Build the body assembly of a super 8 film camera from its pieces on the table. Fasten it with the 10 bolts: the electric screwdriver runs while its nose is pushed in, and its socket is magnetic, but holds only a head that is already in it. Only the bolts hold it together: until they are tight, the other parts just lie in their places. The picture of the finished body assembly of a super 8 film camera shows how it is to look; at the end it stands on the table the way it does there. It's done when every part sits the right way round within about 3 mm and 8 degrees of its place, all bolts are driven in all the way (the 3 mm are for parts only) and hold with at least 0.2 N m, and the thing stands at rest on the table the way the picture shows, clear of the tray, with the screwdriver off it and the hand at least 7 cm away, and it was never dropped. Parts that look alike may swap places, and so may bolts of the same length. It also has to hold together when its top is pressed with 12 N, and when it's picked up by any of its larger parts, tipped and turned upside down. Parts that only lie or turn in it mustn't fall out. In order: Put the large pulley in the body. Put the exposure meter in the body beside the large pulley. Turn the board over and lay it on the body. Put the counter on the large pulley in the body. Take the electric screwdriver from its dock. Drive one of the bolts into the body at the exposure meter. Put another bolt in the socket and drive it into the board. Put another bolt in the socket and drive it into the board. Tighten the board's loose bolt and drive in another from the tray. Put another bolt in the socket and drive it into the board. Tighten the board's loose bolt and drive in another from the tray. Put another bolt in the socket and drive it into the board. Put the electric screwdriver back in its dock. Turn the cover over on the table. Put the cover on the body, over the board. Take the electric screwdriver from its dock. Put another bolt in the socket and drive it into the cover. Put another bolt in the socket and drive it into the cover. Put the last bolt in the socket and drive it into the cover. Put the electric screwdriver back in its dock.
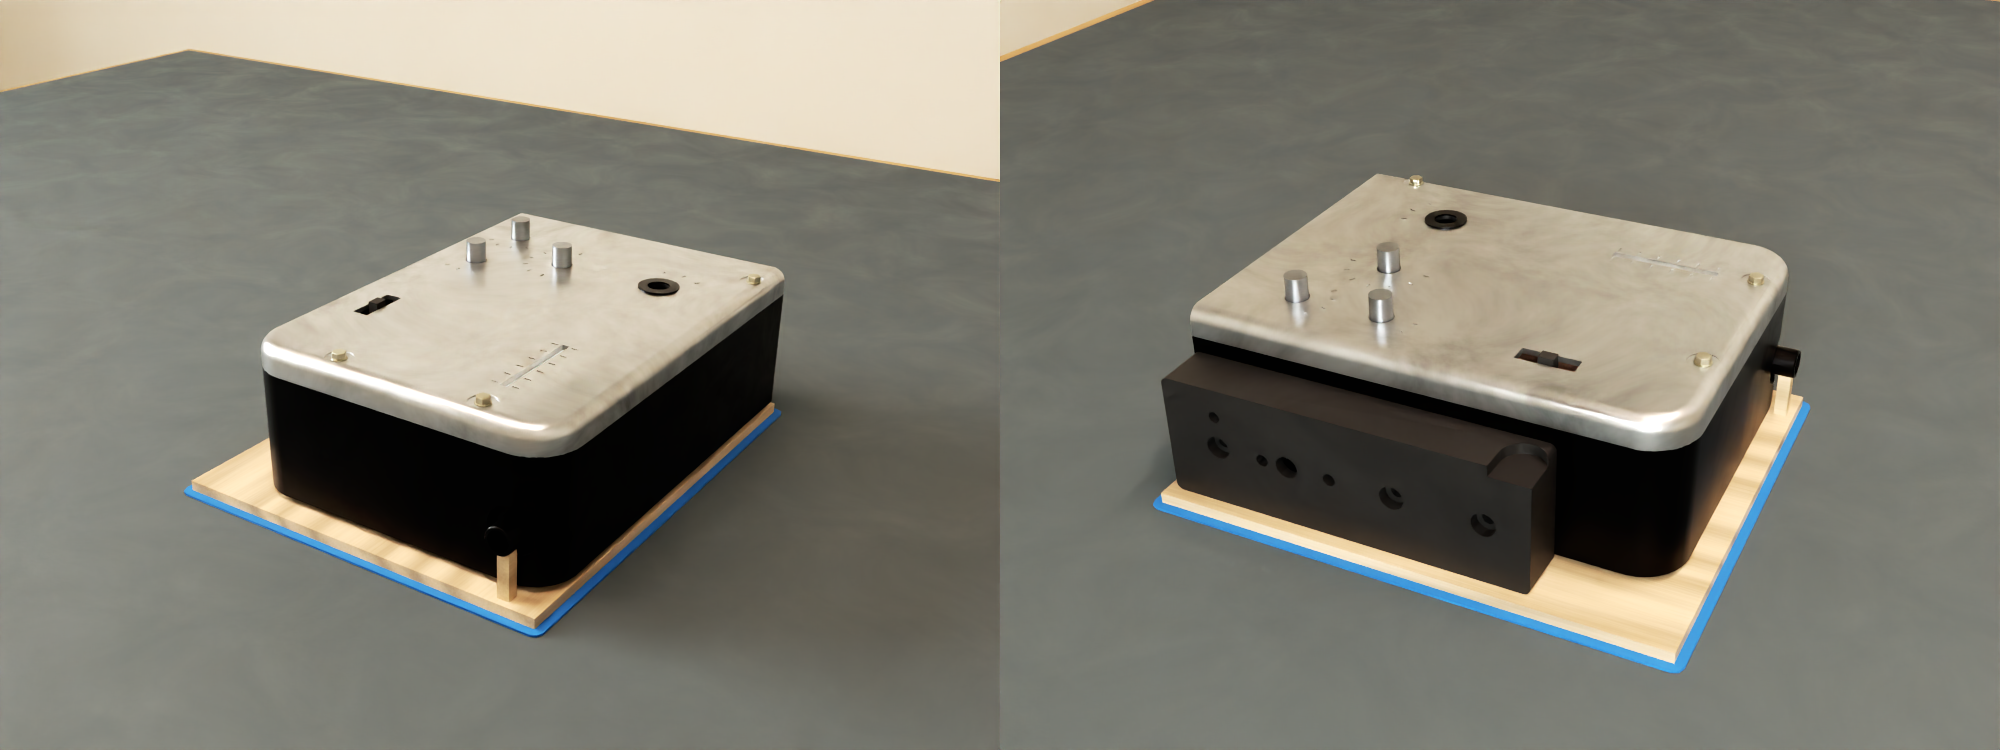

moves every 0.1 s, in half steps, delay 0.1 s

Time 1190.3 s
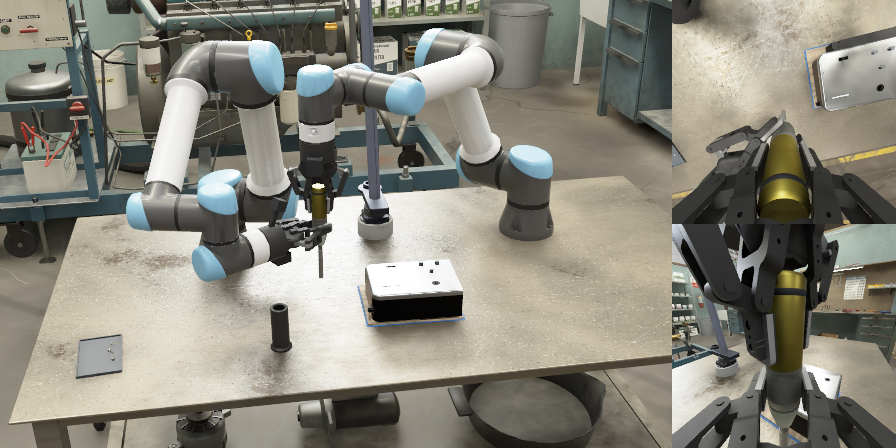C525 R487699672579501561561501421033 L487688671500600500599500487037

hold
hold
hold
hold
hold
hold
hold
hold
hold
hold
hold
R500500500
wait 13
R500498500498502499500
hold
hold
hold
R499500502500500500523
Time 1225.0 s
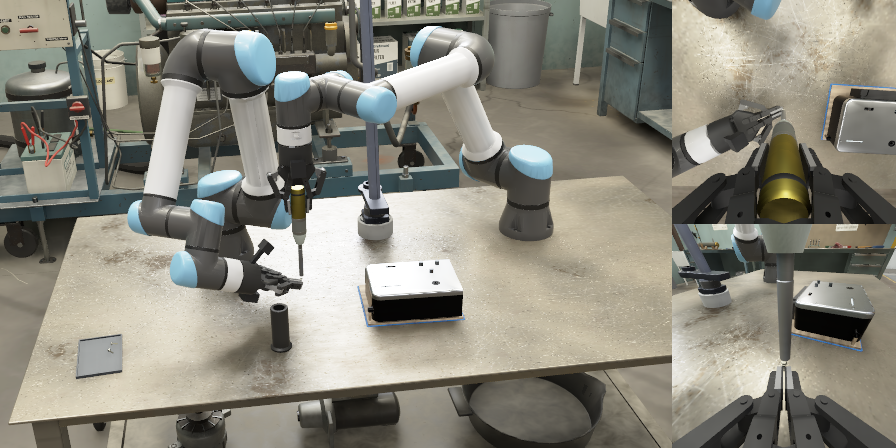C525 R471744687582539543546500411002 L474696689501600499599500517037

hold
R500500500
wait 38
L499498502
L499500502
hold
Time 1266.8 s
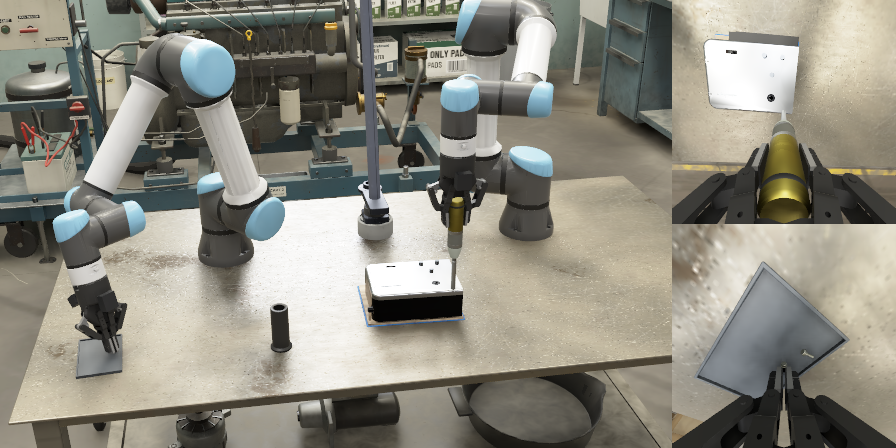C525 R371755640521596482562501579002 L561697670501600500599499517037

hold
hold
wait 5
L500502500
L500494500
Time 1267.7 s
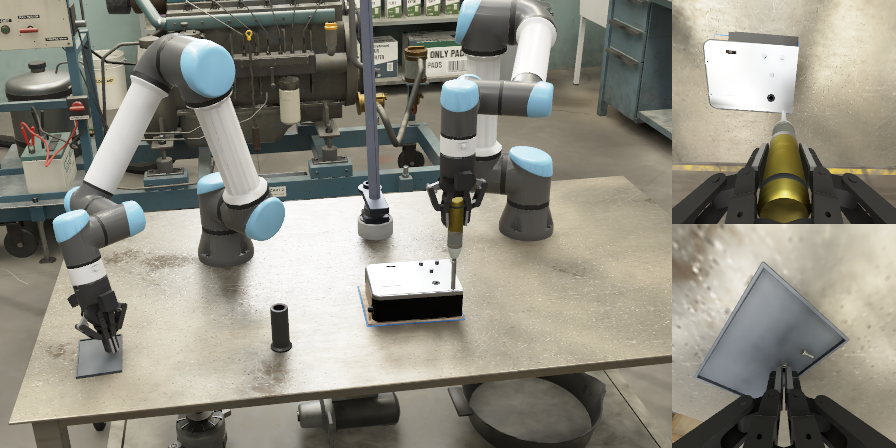C525 R371755640521596482562501579002 L561697670501600500599499517037

L500482500
L500464500
L503448500
L502456501
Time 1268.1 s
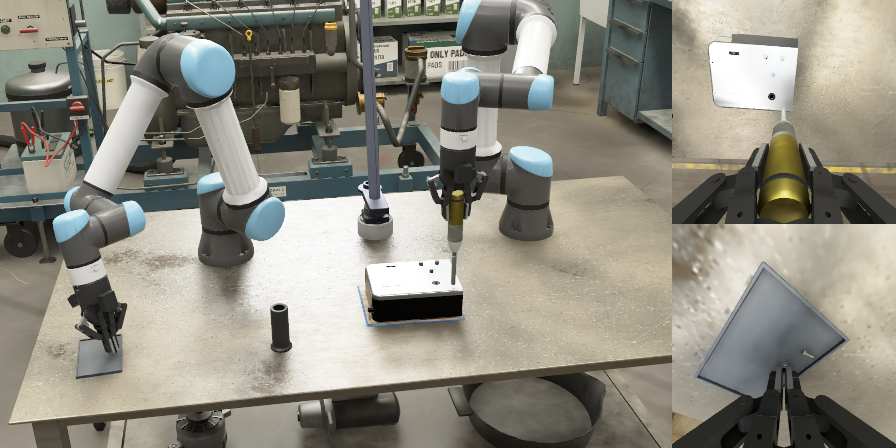C525 R371755640521596482562501579002 L562690670500600499599500517037

L502470501
hold
L500494500
hold
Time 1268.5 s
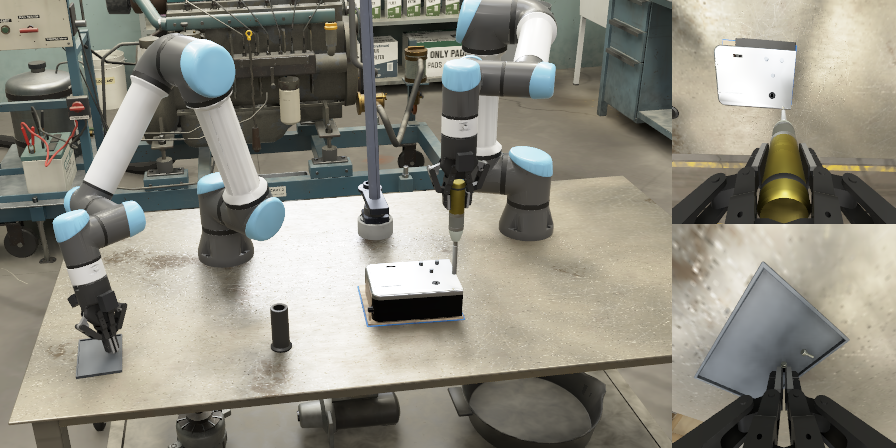C525 R371755640521596482562501579002 L562686670500600500599500517037

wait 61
R500498500 L494498501
R500486500 L479496504500502500500
R509474505504506501500 L458494508500504500500
R532472517515522507500 L433496512500506500500
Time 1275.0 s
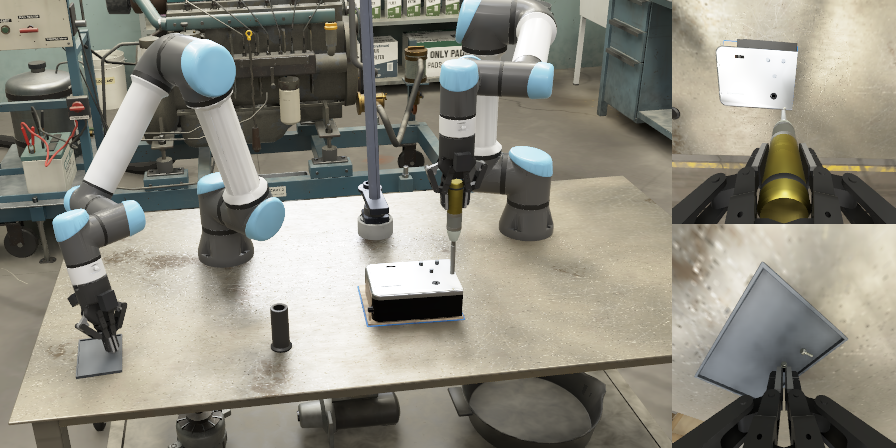C525 R371753640521596482562501578002 L558686671501600500599499516037

R556478528526536512500 L413498514500508500500
R576488539533546516500 L407500516500510500500
R585496543536552515500 L405500518499510502500
R587496542538554516500 L400502521499510502500
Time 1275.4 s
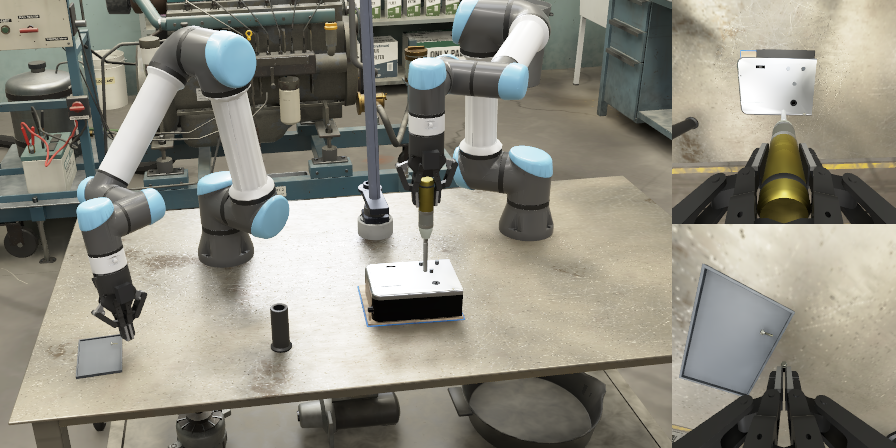C525 R384749647510599497582494557002 L540686674501600500600499509037

R586496539539552515500 L399502523500510503500
R586496539539552515500 L401504520500510503500
R585496540540554513500 L401504517500510503500
R582496538540554511500 L398502517500508500500
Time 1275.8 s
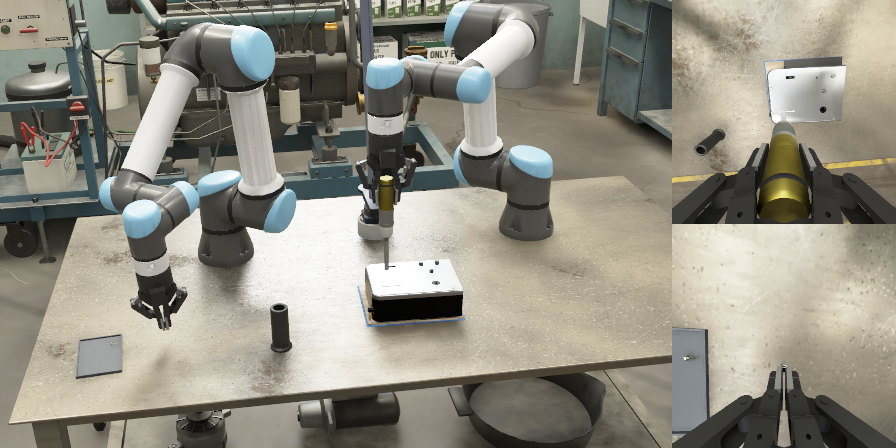C525 R403749655502597522598494518002 L518687679501600499600499502037

R585494538539554505500 L397500519500510500500
R591492540539552495500 L400500521499510502500
R592492541537552485500 L404498522500510503500
R592494541536554480500 L403498521500510503500
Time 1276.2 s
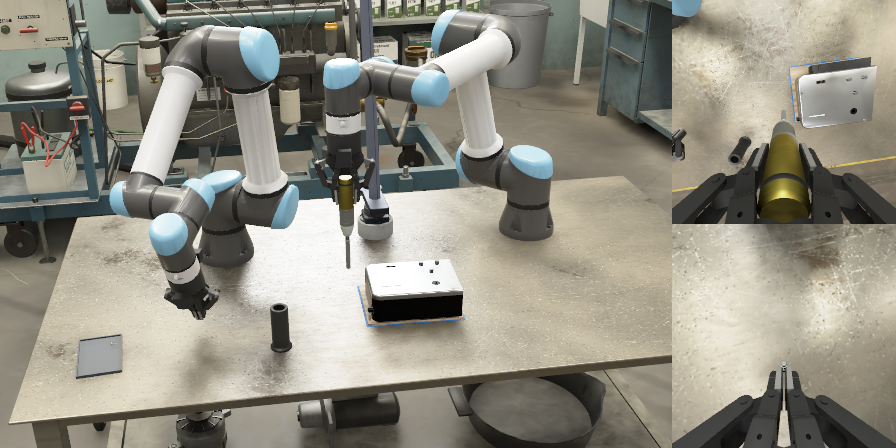C525 R419747663511589543598497482002 L499687682501600499600499496037

R591492542537556475500 L405498518502508501500
R590492544535556474500 L415502515500508500500
R590490544535556474500 L436508511499506502500
R591490542535556474500 L464516505
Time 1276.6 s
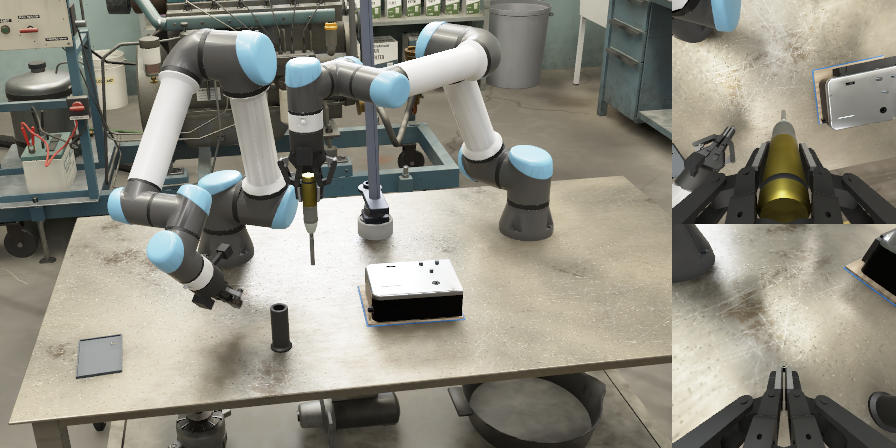C525 R439746672543573554583493444002 L479687687501600499599499489037

R589490538531552476500 L487516500
R586490536526546480500
R579490535519534485500 L500500500500502500500
R566494533512522491500
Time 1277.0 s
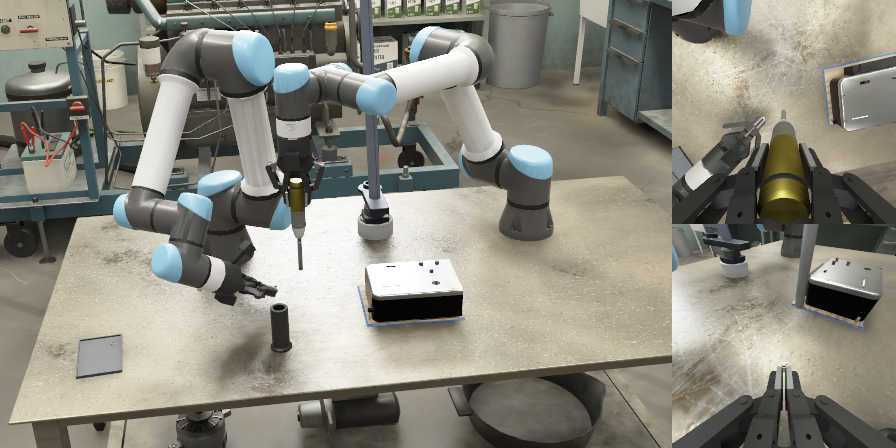C525 R460744681574550545553498415002 L474691687500600499599500488037

R553496526506512495500
R537496518
R524496511
hold
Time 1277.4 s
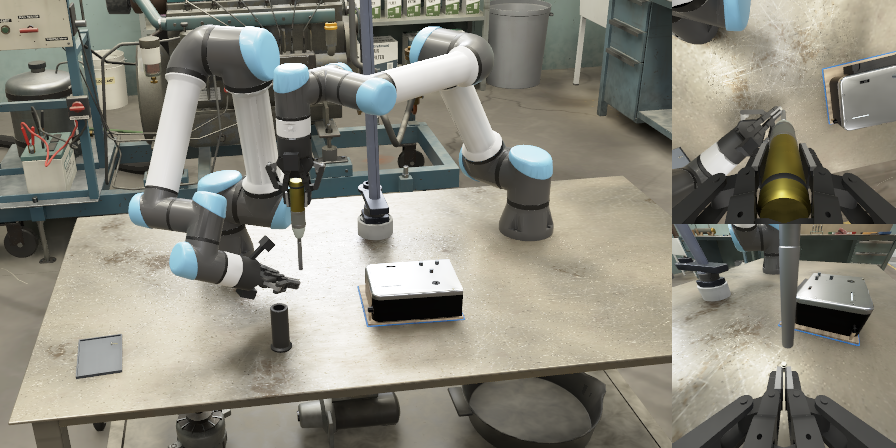C525 R471743686579545542547500412002 L474691687501600499599499487037

R502500501
hold
hold
hold
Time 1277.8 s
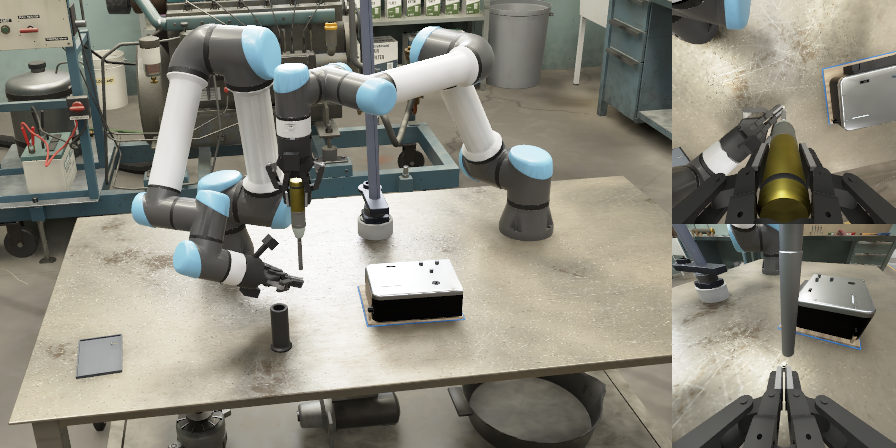C525 R471743687579545542547500411002 L474691687501600499599499487037

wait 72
L500504503500510500500
L502510504500522500500
L501514506500530500500
L502514507500530500500
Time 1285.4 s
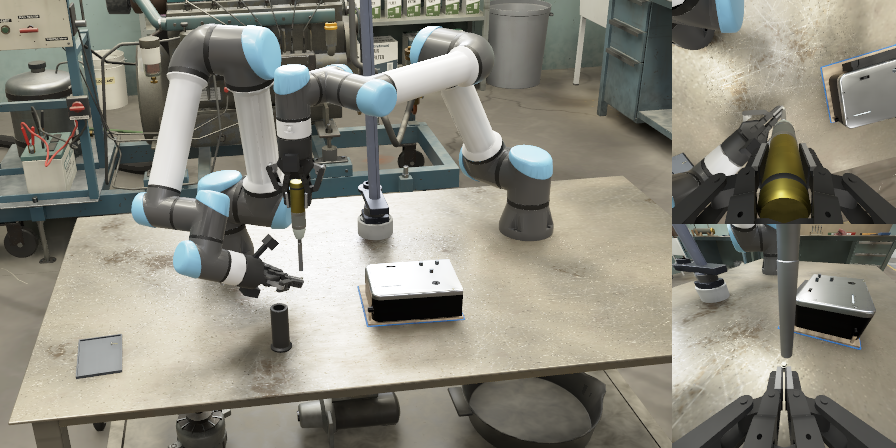C525 R471743687579545542546500411002 L474692688500600499597499476037

L501514506500522500500
L500514503500512500500
R500498500
hold
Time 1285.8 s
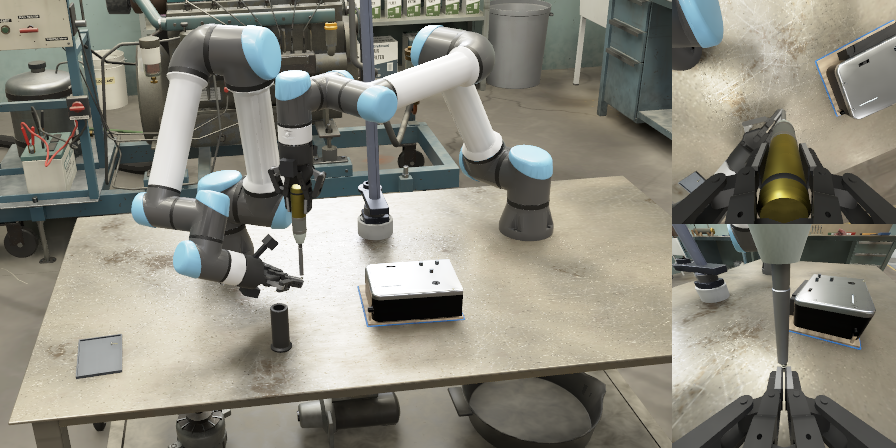C525 R471743687579545542546500411002 L474696689500600499593499463037

hold
hold
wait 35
L498498499
L498498496
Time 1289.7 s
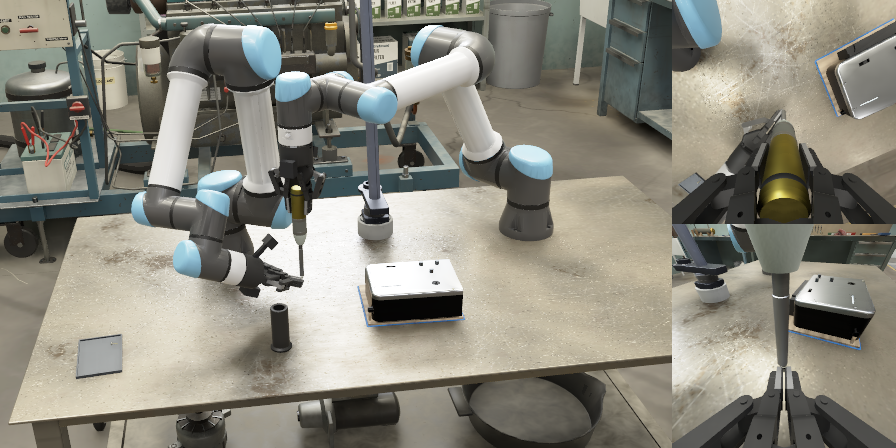C525 R471742687579545542547500411002 L474696689500600499593499463037

L500500497
L501500498
L503500500
L503500500
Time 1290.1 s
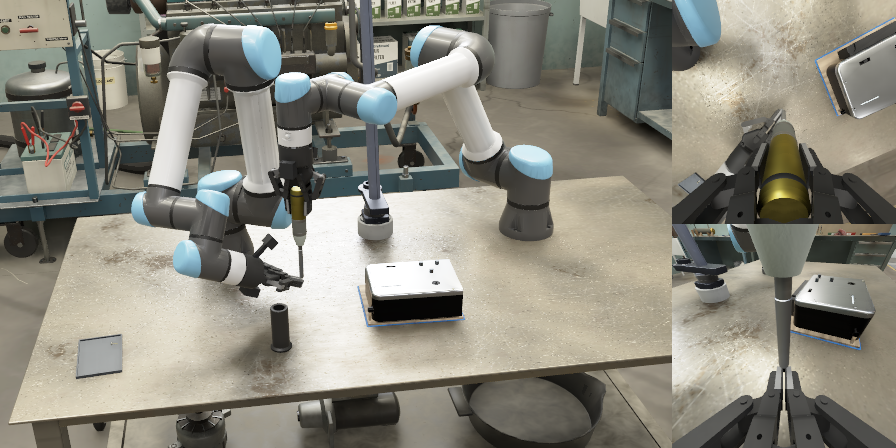C525 R471742687579545542547500411002 L474696688500600499593499463037

hold
L501500498
L501500498
L500502500
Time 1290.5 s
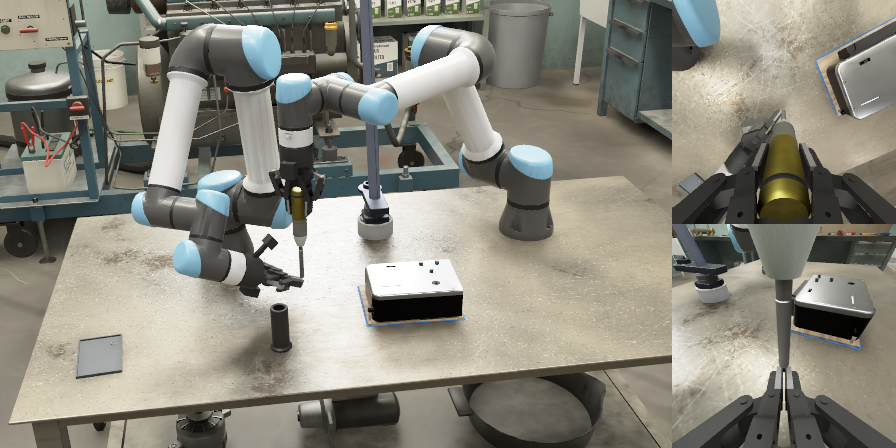C525 R471742687579545541546500411002 L475697688500600499593500463037

L499500502498500499500
hold
hold
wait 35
R500500500500500500514
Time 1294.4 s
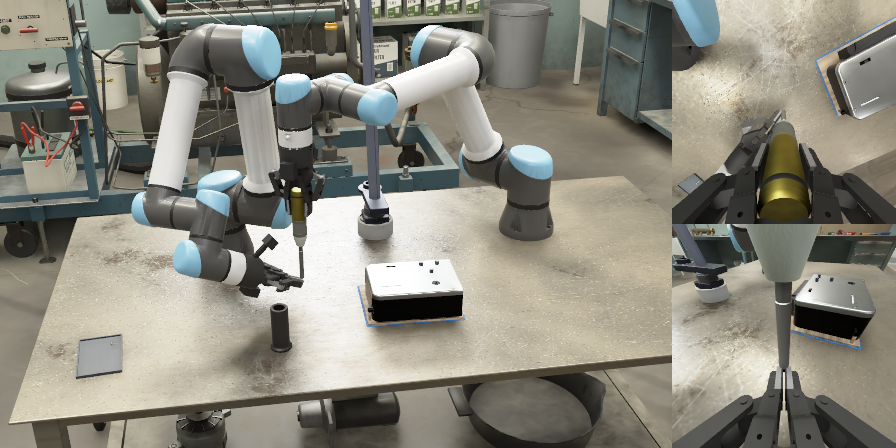C525 R471743687579545541546500411002 L474697689500600499593499463037

R500500500500500500503
L499498502
hold
hold
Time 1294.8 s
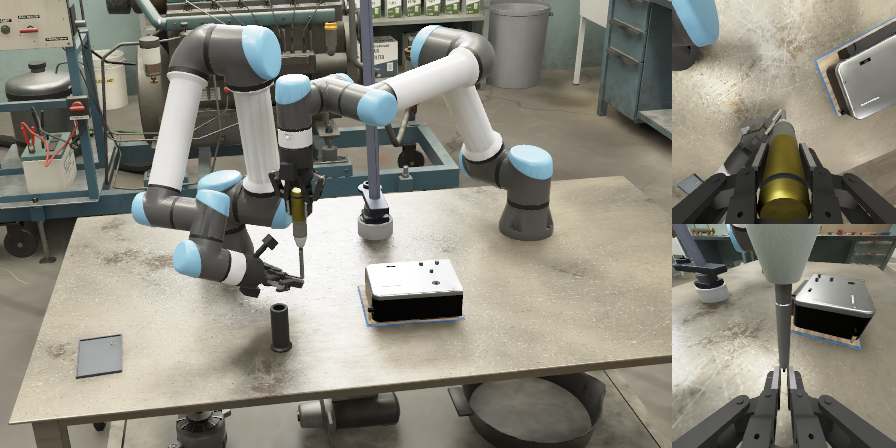C525 R471743687579545541546500411008 L474697689501600499593499463037

hold
hold
hold
hold
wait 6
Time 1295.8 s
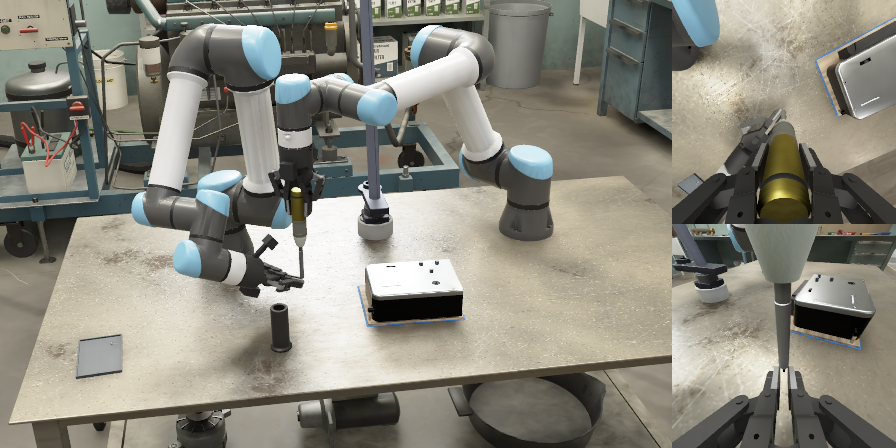C525 R471743687579545541546500411008 L474697689500600499593499463037

hold
hold
hold
hold
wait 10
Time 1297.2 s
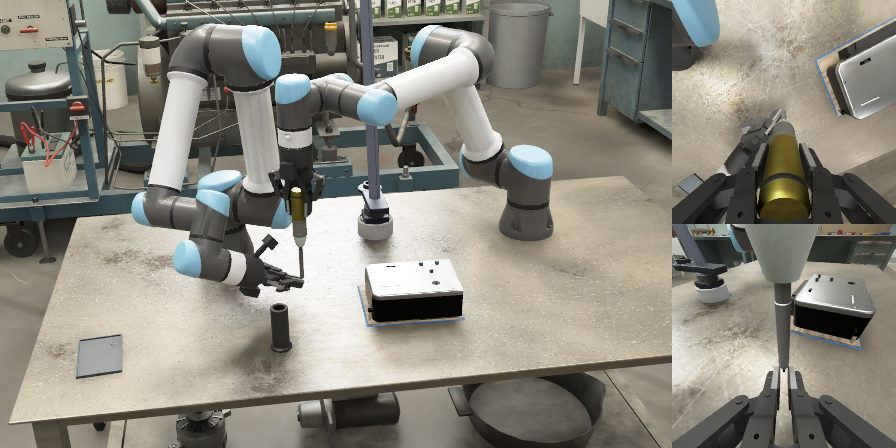C525 R471743687579545541546500411008 L474697689501600499593499463037

hold
hold
hold
hold
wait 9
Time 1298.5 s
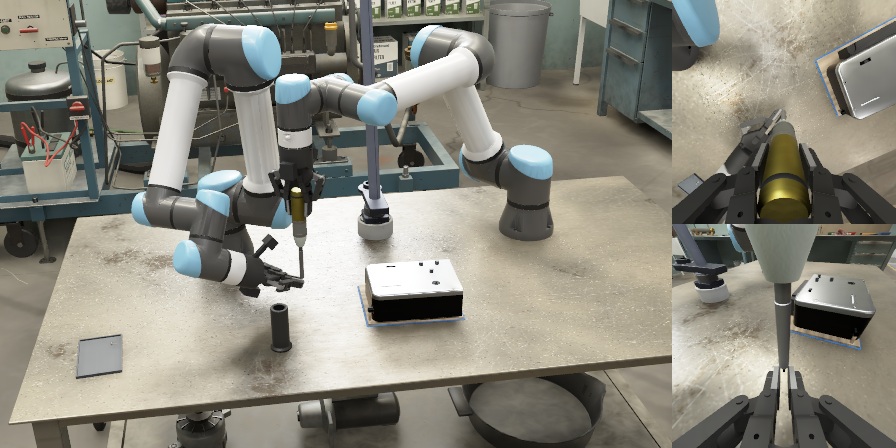C525 R471743687579545541546500411008 L474697689501600499593499463037

L500492500
L500478500
R495498496 L510468503
R483492489 L533464503
R465486480499496502500 L555464504
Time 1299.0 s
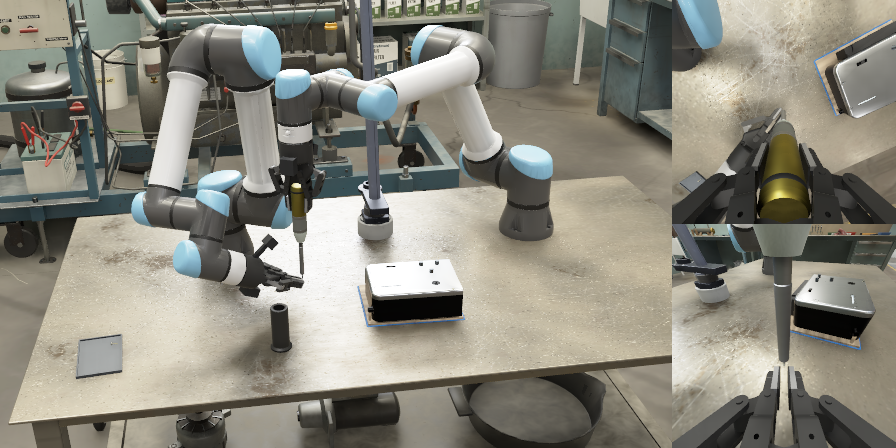C525 R470742686579545542547500411008 L476693689501600499593499463037

R447482474495488504500 L569472505
R435486473490474507500 L578480504
R429492471480456513500 L583482503
R428500472474444518500 L585482505
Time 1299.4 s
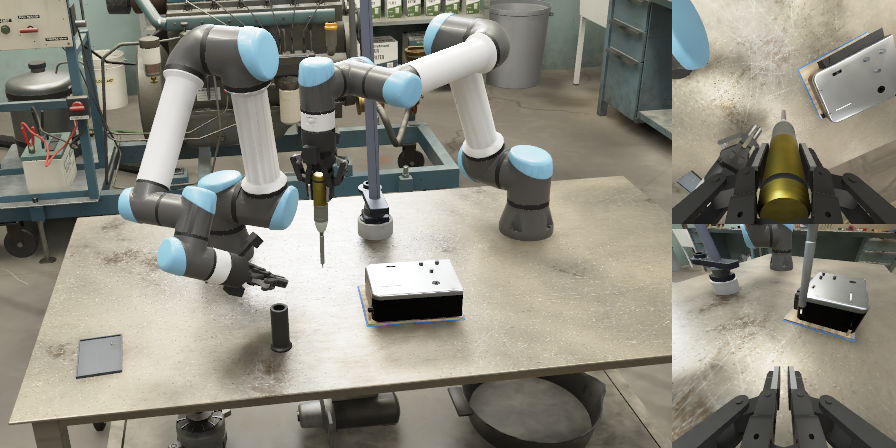C525 R460739681573550546554498416008 L489688690500600499593500463037

R427506474473438519500 L586482506
R428508475474436520500 L578484507
R428508475473434522500 L566486506
R428508475470434520500 L550492503
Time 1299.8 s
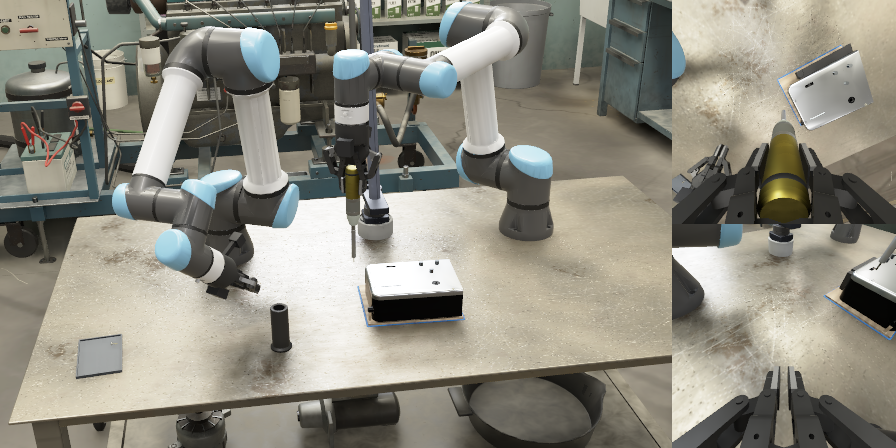C525 R442740675537570561588494453008 L509684691500600499593500463037

R428508475468436516500 L529506502
R427508474467436510500 L512512501
R425508473466434502500
R428506472466436494500 L500498500
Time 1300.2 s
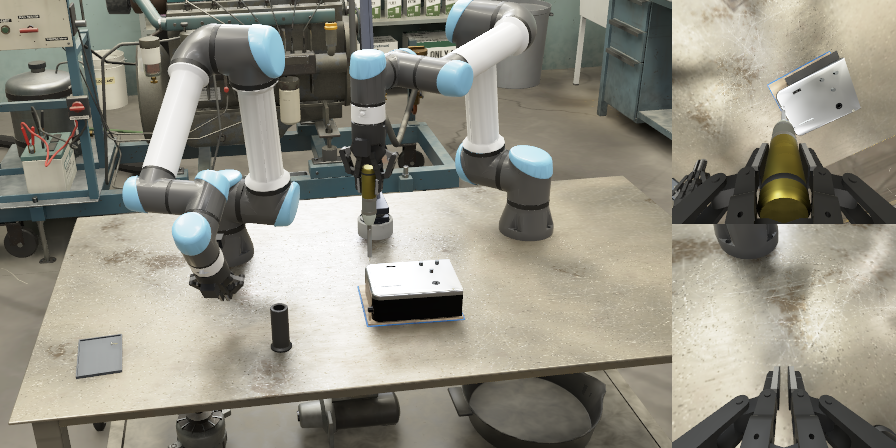C525 R427742670504586551600496499008 L515686691500600499593499463037

R431504472466436492500 L500498500
R432506473466436489500
R430506476466436489500
R430504476467436487500
